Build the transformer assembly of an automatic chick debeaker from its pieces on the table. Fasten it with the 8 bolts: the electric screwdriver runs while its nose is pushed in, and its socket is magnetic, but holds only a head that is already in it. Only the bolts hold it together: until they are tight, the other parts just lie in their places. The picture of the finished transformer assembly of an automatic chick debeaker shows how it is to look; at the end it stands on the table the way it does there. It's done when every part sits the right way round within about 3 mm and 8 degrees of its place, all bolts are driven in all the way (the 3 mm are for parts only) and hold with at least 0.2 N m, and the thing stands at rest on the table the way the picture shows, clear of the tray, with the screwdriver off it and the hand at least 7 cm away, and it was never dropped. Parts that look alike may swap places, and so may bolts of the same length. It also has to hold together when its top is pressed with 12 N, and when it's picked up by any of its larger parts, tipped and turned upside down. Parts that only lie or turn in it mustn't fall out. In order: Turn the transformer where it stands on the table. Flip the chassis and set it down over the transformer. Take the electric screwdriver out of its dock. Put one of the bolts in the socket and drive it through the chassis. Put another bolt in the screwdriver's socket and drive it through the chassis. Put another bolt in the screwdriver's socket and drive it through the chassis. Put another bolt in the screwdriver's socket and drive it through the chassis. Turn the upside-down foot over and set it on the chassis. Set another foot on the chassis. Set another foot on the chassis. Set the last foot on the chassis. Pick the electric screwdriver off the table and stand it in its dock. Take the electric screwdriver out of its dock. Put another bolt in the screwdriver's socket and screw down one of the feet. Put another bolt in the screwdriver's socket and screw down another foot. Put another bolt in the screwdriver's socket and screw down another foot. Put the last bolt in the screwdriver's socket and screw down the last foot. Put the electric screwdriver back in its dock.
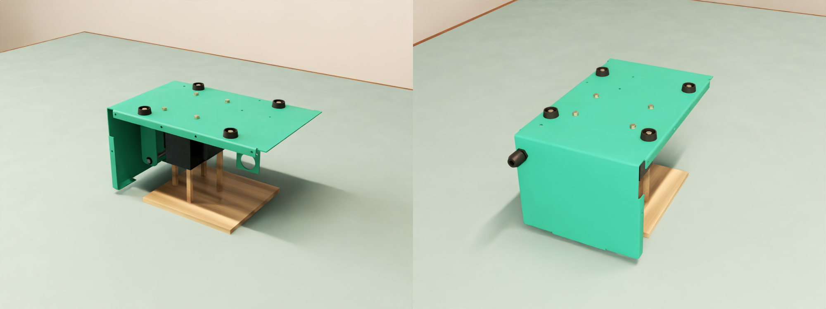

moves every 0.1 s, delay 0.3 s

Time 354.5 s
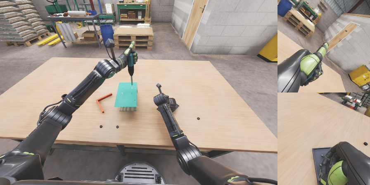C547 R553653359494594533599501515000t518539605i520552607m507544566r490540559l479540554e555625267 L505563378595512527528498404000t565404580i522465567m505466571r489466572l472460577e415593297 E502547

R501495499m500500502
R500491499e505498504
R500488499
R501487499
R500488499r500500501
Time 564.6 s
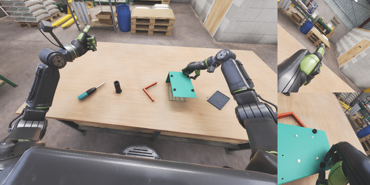C554 R587621370500600500426500567012t517528606i517567607m507543573r490541565l479539559e605584283 L454560372592512538538498408000t555400578i522454556m505456553r488465559l472463570e394599275 E506554

R500500499 Lr500499497
Ri500500501 Lr500499497l500500498
R500499499
R500498499i500499500 Lr500499498
R500495499 Lr500499498l500500498
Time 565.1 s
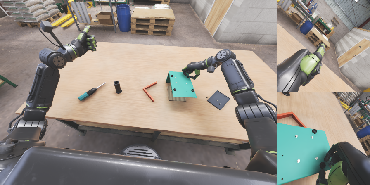C554 R587621370500600500426500567011t517528606i517567608m507543574r490541566l479539559e605584283 L454560372592512538538498408000t555400578i522454556m505456553r488463554l473463567e394599275 E506554

R500490499 Lr500499498
R500483499 Lr500499498
R500478499 Lr500499498l499500498
R500477499 Lr500499498
R500478499 Lr499499498
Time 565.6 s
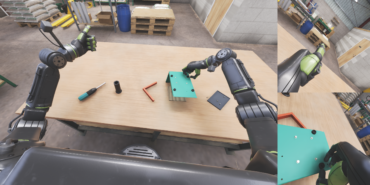C554 R587619370500600500426500567011t517529606i517566608m507543574r490541566l479539559e606583283 L454560372592512538538498408000t555400578i522454556m505456553r488462550l473462564e394599275 E506554

R500483499 Lr499499498l500500498
R500487499 Lr500499498
R500492499 Lr500499499
Lr500498499l500500498
hold
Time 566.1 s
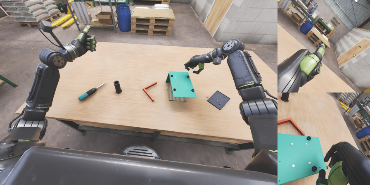C554 R587609370500600500426500567011t517529606i517566608m507543574r490541566l479539559e607579284 L454560372592512538538498408000t555400578i522454556m505456553r487460547l472462562e394599275 E506554

hold
Lr500498500l500500499
Ll500500499
Ll500500499 B500495500
Ll500500499 B500485500
Ll500500499 B500475500
L507497498500500501500l500500499 B500466500
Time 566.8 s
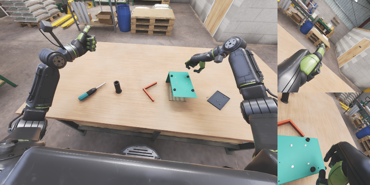C554 R587607370500600500426500567011t517529606i517566608m507543574r490541566l479539559e607578285 L454560372592512538538498408000t555400578i522454556m505456553r488458547l472462558e394599275 E506554

Ll500500499 B500457500
Ll500500499 B500449500
Ll500500499 B500444500
Ll500500499 B500440500
Ll500500499 B500437500
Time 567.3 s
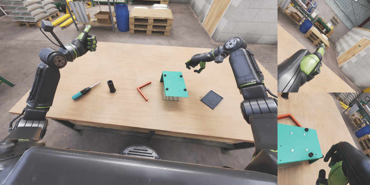C554 R587607370500600500426500567011t517529606i517566608m507543574r490541566l479539559e608578284 L455560372592513537538498407000t555400578i522454556m505456553r488458547l472462557e395599276 E506554

Ll500500499 B500436500
Ll500500499 B500438500
Ll500500499 B499441500
Ll500500499 B499446500
Ll500500499 B500452500
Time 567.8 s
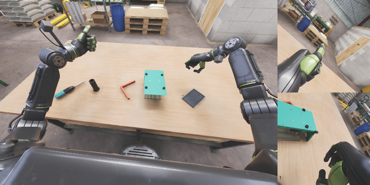C554 R586607370500600500426500567011t517529606i517566608m507543574r490541566l479539559e607578285 L454559372592513538538498408000t555400578i522454556m505456553r488458547l472462555e394599275 E506554

Ll500500499 B500458500
Ll500500499 B500468500
Ll500500499 B500477500
Ll500500499 B500487500
Ll500500499
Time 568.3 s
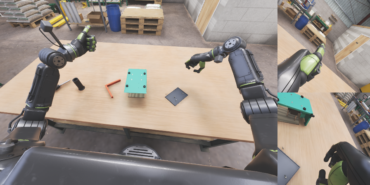C554 R586607371500600500426500567011t517529606i517566608m507543574r490541566l479539559e606578285 L454559372592513538538498408000t555400578i522454556m505456553r488458547l472462554e393599275 E506554

Ll500500499
Ll500500499
Ll500500499
Ll500500499
hold
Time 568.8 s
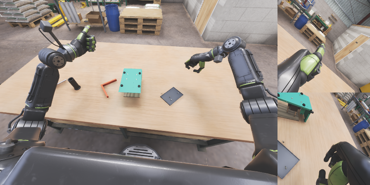C554 R586607371500600500426500567011t517529606i517566608m507543574r490541566l479539559e606578285 L454560372592513538538498408000t555400578i522454556m505456553r488458547l472462552e394599275 E506554

Ll500500499
hold
Ll500500499
hold
Ll500500499
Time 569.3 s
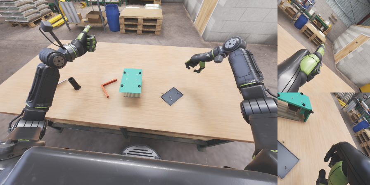C554 R586607370500600500426500567011t517529606i517566608m507543574r490541566l479539559e606578285 L454559372592513538538498408000t555400578i522454556m505456553r488458547l472462551e394599275 E506554

E497496
Ll500500499 E491483
E485471
Ll500499499 E485471
hold
Ll500499499
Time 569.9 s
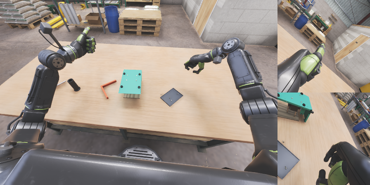C553 R585607371500600500425500566011t517529606i517566608m507543574r490541566l479539559e606579286 L453560371591513539539498408000t555400578i522454556m505456553r488458547l472462549e393600274 E505553

hold
hold
Ll500499499
hold
hold
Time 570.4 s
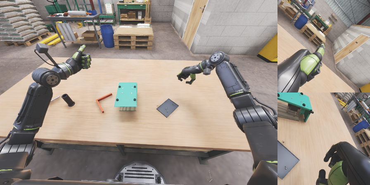C547 R577609374500600500422500562011t517529606i517566608m507543574r490541566l479539559e603581290 L445562367589513543544498410000t555400578i522454556m505456553r488458547l472461547e391602267 E502547

Ll499499499
hold
hold
Ll500499499
hold
hold
Ll500499499
hold
hold
Ll500499499
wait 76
B500505500
B500512500
B500521500
B500529500
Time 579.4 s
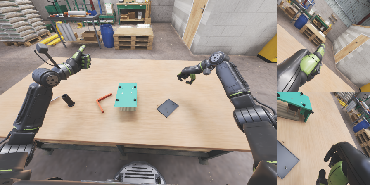C547 R577609374500600500422500562011t517529606i517566608m507543574r490541566l479539559e603581290 L445562367589513543544498410000t555400578i522454556m505456553r488458547l471458544e391602267 E502547

B500537500
B500543500
B500548500
B500554500
B500559500
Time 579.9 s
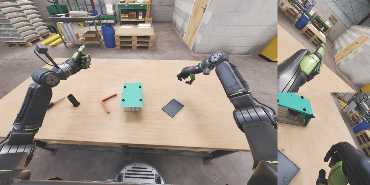C547 R577609374500600500422500562011t517529606i517566608m507543574r490541566l479539559e602581290 L445562367589513544544498410000t555400578i522454556m505456553r488458547l471458544e390602266 E502547

B500562500
B500564500
B500565500
B500565500
B501564500
